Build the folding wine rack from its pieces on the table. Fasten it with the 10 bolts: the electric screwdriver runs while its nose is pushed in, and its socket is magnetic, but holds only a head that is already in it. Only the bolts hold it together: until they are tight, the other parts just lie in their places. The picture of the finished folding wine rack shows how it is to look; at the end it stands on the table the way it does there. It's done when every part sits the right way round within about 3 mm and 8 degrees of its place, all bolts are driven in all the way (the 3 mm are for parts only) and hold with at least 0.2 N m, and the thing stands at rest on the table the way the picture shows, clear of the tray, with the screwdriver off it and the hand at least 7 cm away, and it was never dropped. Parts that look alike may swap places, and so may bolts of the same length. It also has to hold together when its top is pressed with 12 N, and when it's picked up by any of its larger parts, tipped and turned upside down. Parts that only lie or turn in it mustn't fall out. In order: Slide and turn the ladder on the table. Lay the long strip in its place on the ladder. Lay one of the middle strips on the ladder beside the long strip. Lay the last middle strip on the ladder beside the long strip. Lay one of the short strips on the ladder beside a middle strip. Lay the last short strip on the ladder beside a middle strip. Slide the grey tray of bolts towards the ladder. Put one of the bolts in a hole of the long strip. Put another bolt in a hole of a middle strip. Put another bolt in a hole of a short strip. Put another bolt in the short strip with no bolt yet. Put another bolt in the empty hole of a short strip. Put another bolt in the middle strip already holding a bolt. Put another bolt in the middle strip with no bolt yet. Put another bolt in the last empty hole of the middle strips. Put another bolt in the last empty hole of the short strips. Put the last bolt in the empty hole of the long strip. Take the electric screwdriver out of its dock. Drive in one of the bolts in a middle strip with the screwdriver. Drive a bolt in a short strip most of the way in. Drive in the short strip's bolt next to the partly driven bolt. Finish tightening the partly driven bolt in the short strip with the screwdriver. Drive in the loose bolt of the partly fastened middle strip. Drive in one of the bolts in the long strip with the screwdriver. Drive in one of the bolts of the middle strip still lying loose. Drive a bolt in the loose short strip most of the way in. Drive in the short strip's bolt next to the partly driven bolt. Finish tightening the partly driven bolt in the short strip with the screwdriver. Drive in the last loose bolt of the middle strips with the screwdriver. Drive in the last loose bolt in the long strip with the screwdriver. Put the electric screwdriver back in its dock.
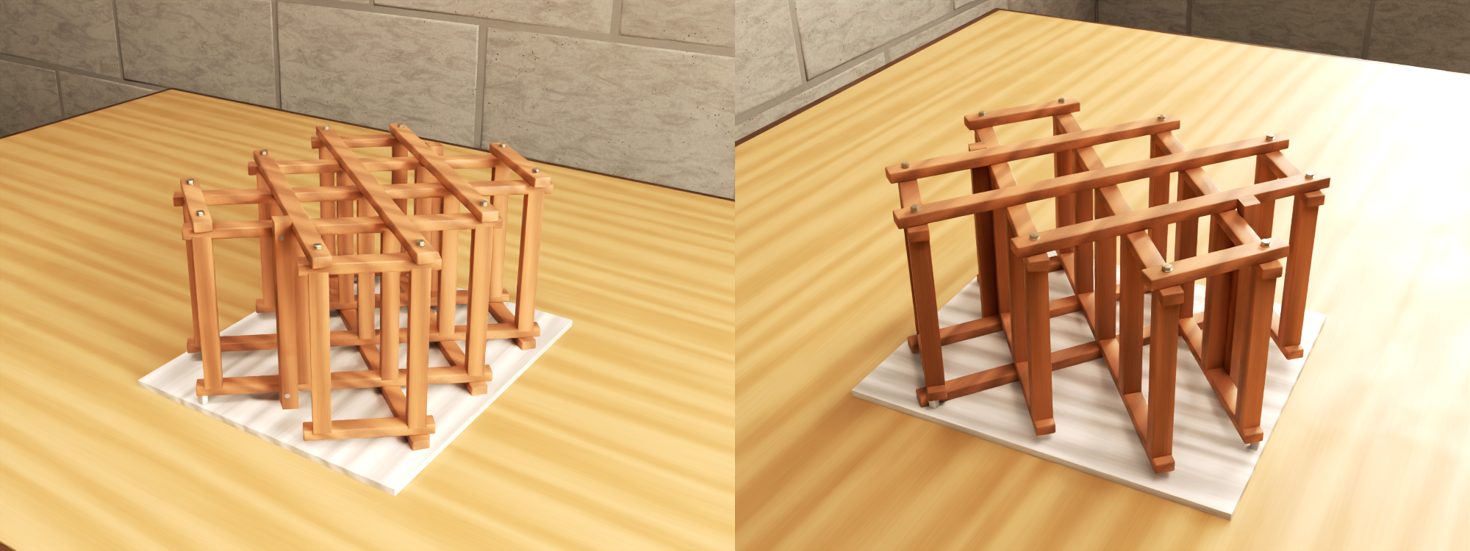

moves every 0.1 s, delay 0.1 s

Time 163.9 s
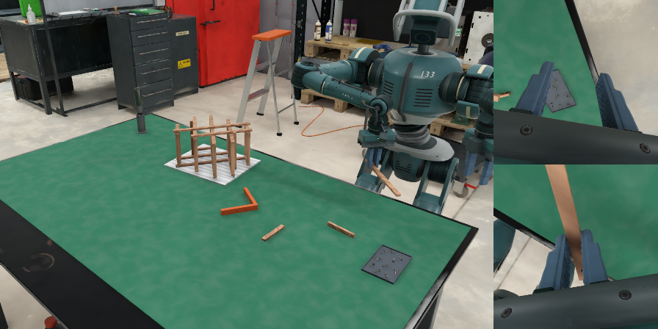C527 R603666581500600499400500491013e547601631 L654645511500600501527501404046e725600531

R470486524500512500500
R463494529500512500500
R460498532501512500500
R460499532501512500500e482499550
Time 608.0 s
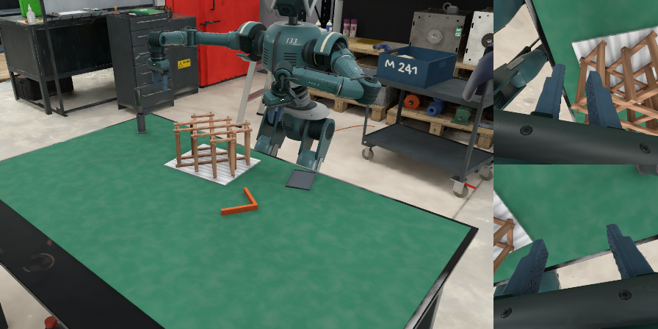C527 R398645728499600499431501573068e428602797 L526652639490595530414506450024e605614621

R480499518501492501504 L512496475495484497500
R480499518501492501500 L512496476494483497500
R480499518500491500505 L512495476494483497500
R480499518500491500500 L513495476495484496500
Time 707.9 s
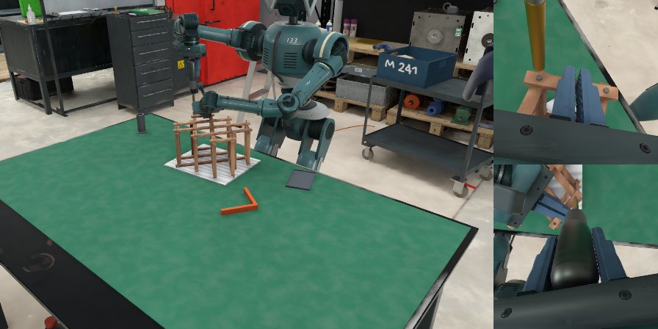C527 R442622697500600500407500537034e424587768 L449664702476552582596501528004e537641652

hold
hold
hold
hold
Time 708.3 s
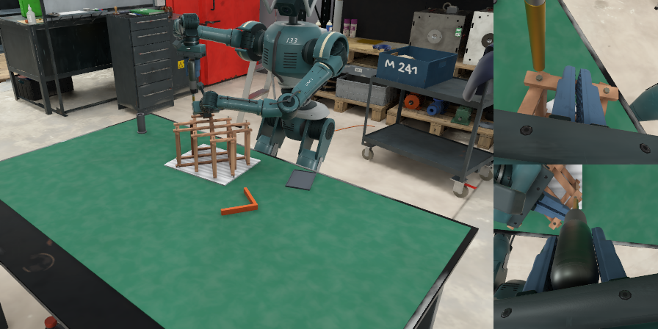C527 R442623697500600500407500537034e424587768 L449664702476552582596501528004e537641652

hold
hold
hold
hold
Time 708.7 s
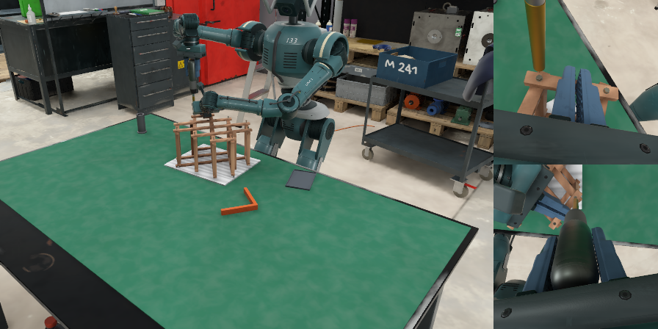C527 R442623697500600500407500537034e424587768 L449664702476552582596501528004e537641652

hold
hold
hold
hold
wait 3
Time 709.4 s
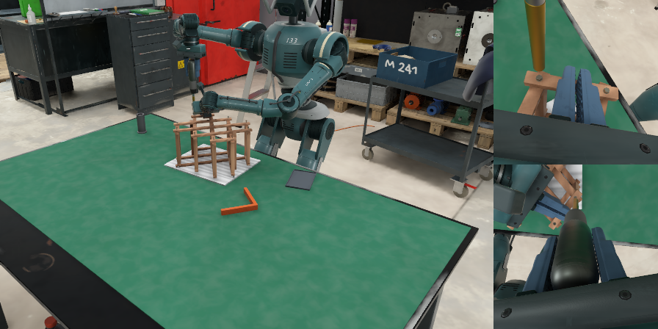C527 R442623697500600500407500537034e424587768 L449664702476552582596501528004e537641652

hold
hold
hold
hold
hold
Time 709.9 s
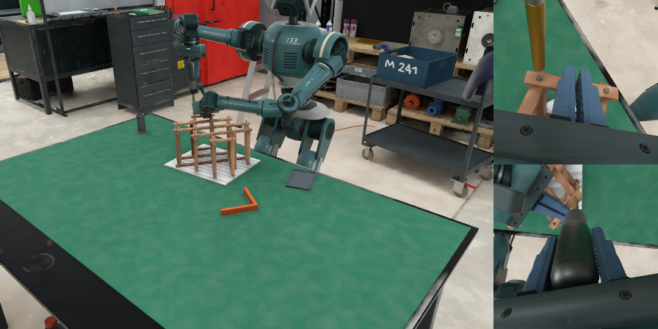C527 R442623697500600500407500537034e424587768 L449664702476552582596501528004e537641652

hold
hold
hold
hold
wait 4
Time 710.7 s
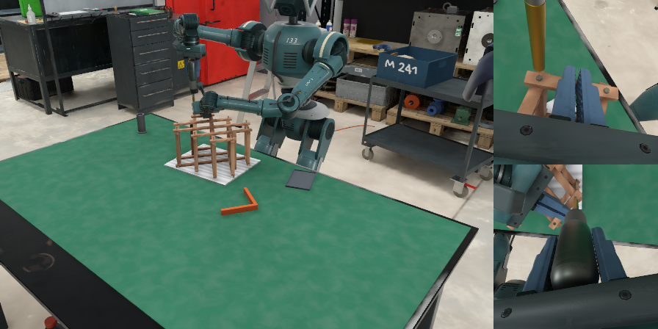C527 R442623697500600500407500537034e424587768 L449664702476552582596501528004e537641652

hold
hold
hold
hold
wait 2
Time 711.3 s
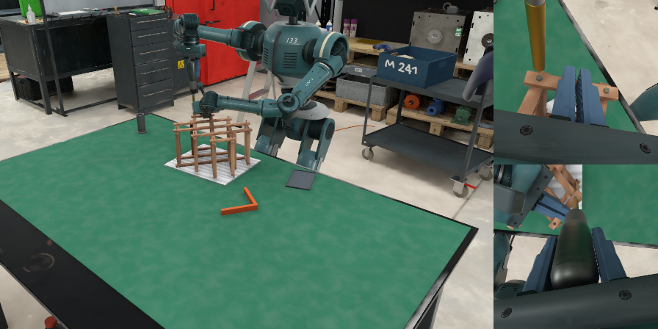C527 R442623697500600500407500537034e424587768 L449664702476552582596501528004e537641652

hold
hold
hold
hold
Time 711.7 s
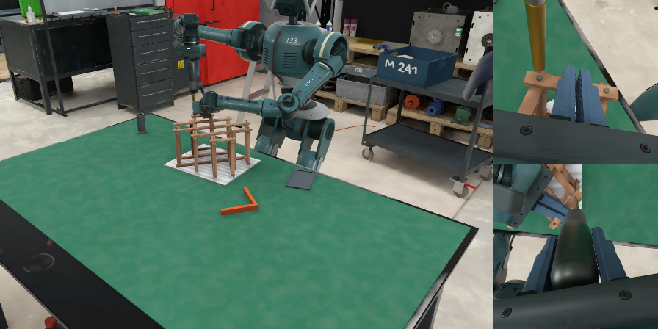C527 R442623697500600500407500537034e424587768 L449664702476552582596501528004e537641652

hold
hold
hold
hold
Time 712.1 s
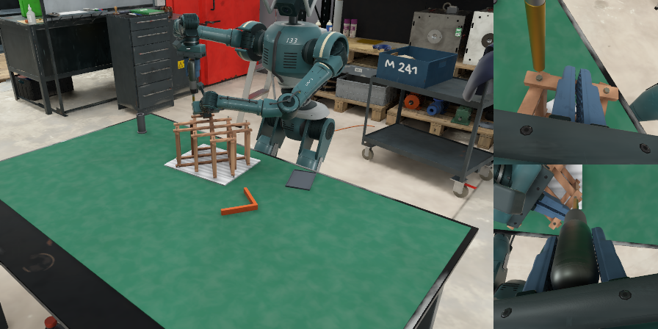C527 R442623697500600500407500537034e424587768 L449664702476552582596501528004e537641652

hold
hold
hold
hold
hold
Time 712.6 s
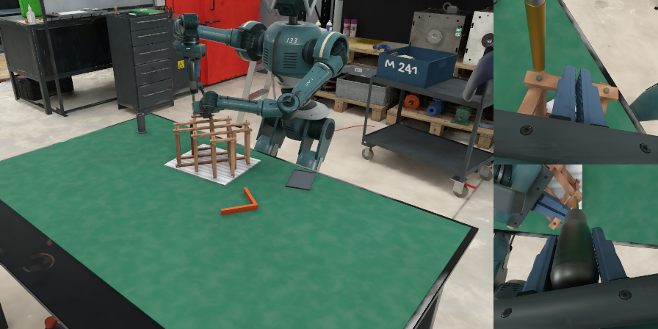C527 R442623697500600500407500537034e424587768 L449664702476552582596501528004e537641652

hold
hold
hold
hold
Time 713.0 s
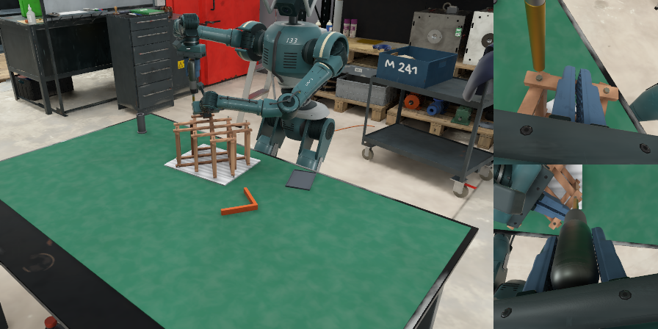C527 R442623697500600500407500537034e424587768 L449664702476552582596501528004e537641652

hold
hold
hold
hold
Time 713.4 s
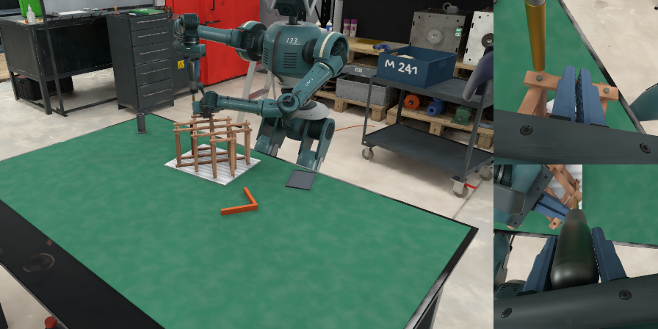C527 R442623697500600500407500537034e424587768 L449664702476552582596501528004e537641652

L501504498
L501501497
L501495495
L502487491
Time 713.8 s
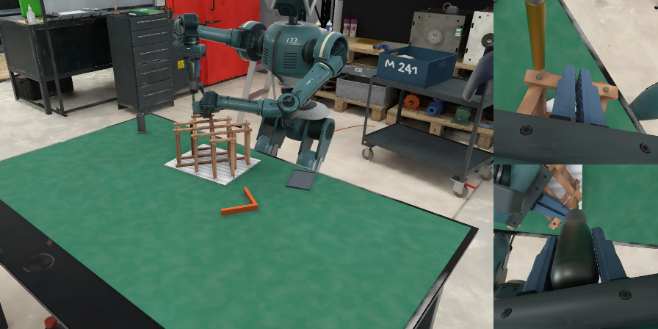C527 R441623697500600500407500537034e424587768 L449664701476552582596500528004e537641652

L503481488
L505480485
L507482480
L510486473
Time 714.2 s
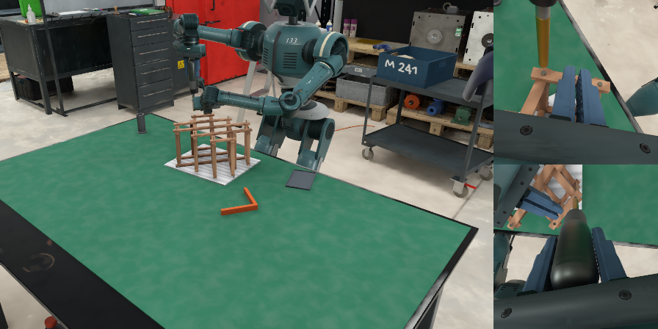C527 R441623697500600500407500537034e424587768 L451656695476553581596500528004e539637647

L513492465
L515496459
L516498456
L517500454
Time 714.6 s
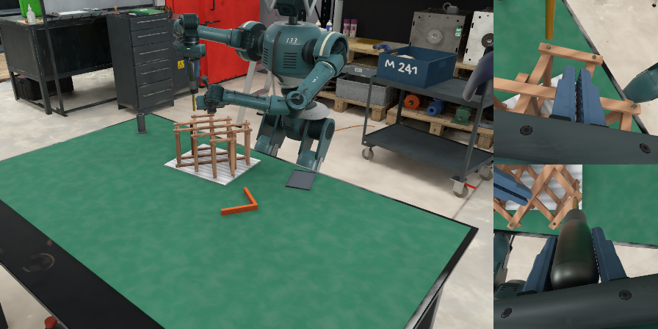C527 R441623697500600500407500537034e424587768 L456653681476553582596500528004e543636642

L517500453
L517500453
L517499454500500500500
L518499454
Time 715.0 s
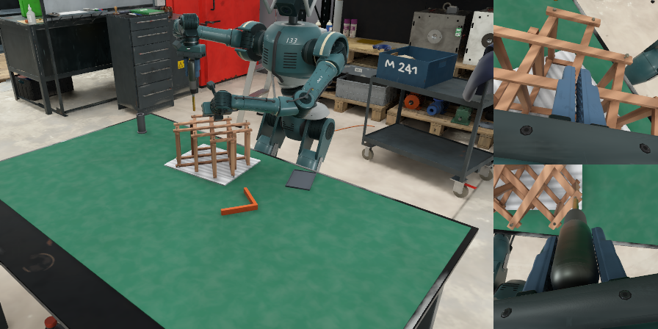C527 R441623697500600500407500537034e424587768 L465653658476553582596500528004e549632635

L518500453
L517500454
L516500457
L514501464
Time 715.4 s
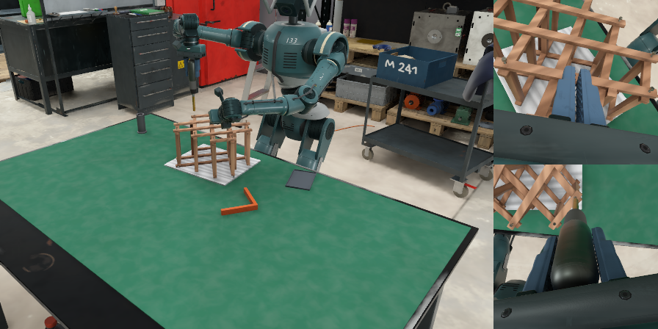C527 R441623697500600500407500537034e424587768 L472652640476552582596501528004e550627633

L510501473
L506500484
R500499500
L500500499
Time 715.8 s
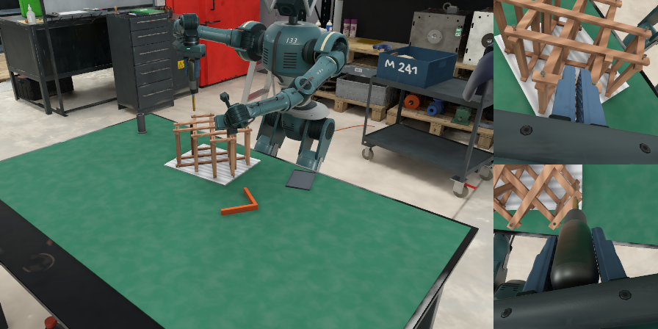C527 R441623697500600500407500537034e424587768 L477652627476552582596501528004e545618633

hold
hold
hold
hold
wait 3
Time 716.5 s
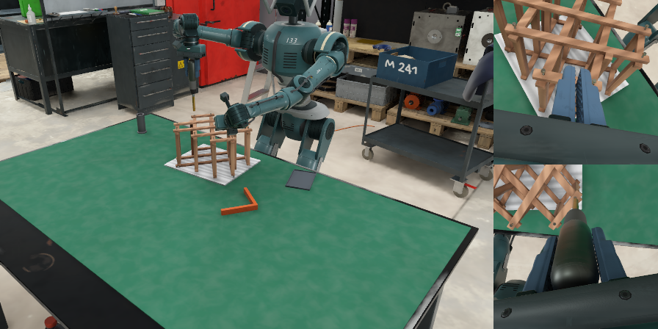C527 R441623697500600500407500537034e424587768 L477652627476553582596500528004e544618633

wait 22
L500502501
L499505503
L497510506
L496514509
L496516511
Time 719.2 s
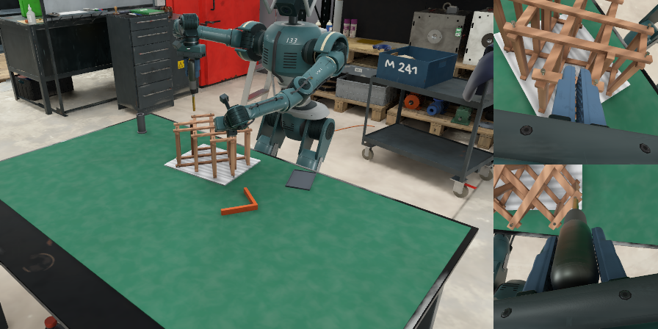C527 R441623697500600500407500537034e424587768 L476656629476553582596500528004e545621634

L496516510
L497514508
L498511505
L499508503
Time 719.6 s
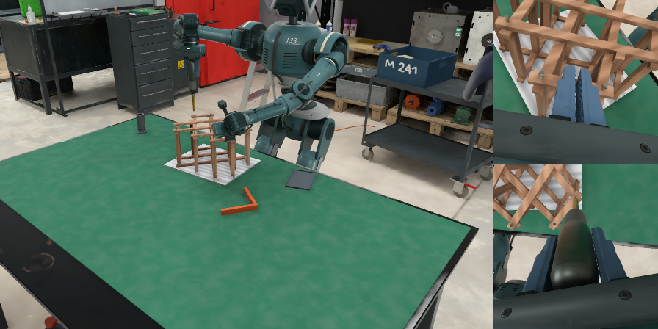C527 R441623697500600500407500537034e424587768 L474662633476553582596500528004e545625635

L500506502
L500504501
L500503501
L500504501
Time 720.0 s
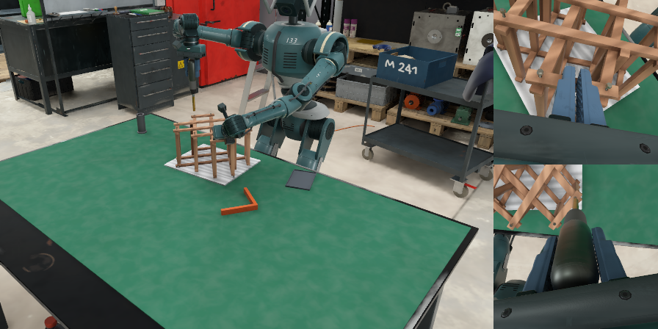C527 R441623697500600500407500537034e424587768 L474664634476552582596501528004e545626636

L500505500
L500506500
hold
hold
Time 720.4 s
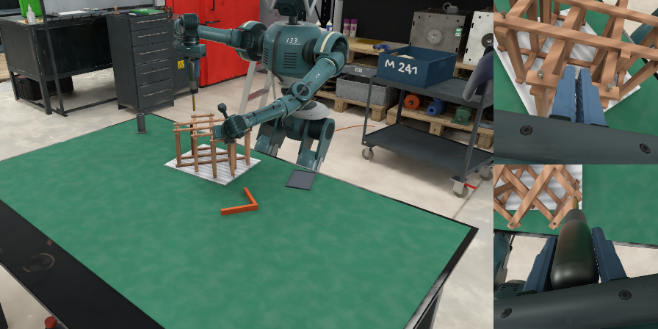C527 R442623697500600499407500537034e424587768 L474664634476552582596501528004e544626636

hold
hold
hold
hold
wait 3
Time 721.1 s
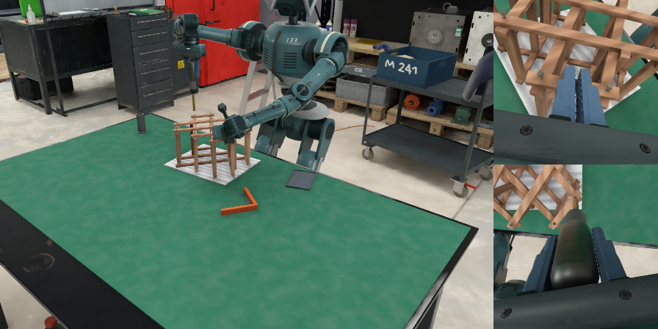C527 R442623697500600500407500537034e424587768 L474664634476552582596501528004e544626636

hold
hold
hold
hold
hold
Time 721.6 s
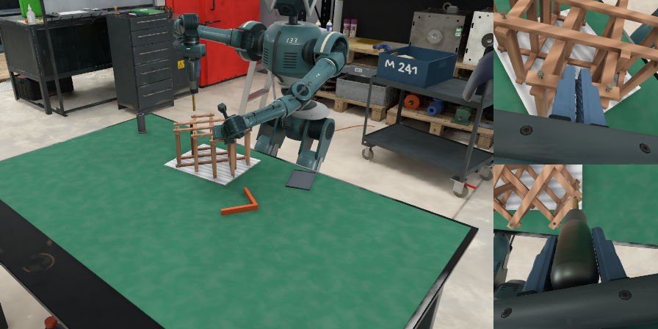C527 R442623697500600499407500537034e424587768 L474664634476552582596501528004e544626636

hold
hold
hold
hold
